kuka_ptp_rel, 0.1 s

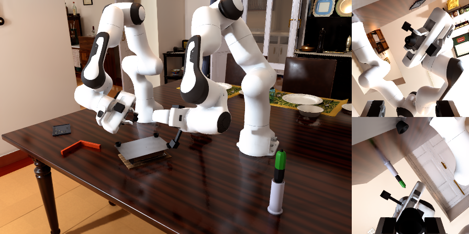R joints 15 14 4 135 76 74 -109, 445 -46 193, -35 87 -34, -81 -10 58, 27. L joints 82 30 -83 145 95 108 7, 457 154 236, -10 -98 -20, 91 -17 38, 50. Camera 1250 855 632, -73 -59 -35, -63 78 -2

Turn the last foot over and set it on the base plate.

R: PTP_REL {A1 1.16, A2 -0.05, A3 -0.03, A4 -1.44, A5 -5.32, A6 -1.58, A7 0.90}
R: GRIP(24.2)
L: PTP_REL {A1 0.02, A2 1.10, A3 -3.29, A4 -0.78, A5 -4.93, A6 1.27, A7 1.60}
